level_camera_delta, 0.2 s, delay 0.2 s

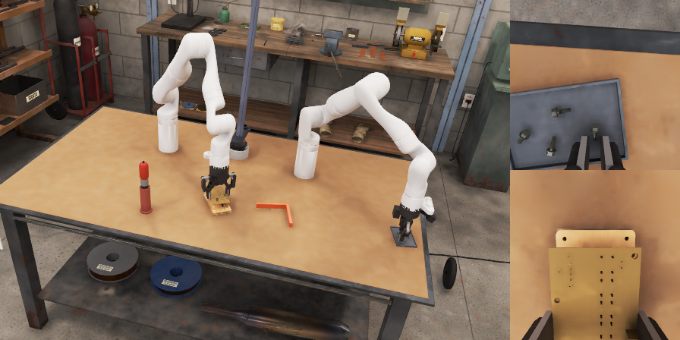R -67 1070 1551, 0 100 1, 94 0 34, 67. L 637 1092 1387, 1 100 0, -17 0 -99, 10. Camera 1125, 4 52 85, 100 -8 0

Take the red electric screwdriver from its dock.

R501502499500499500490 L501505500500500500499
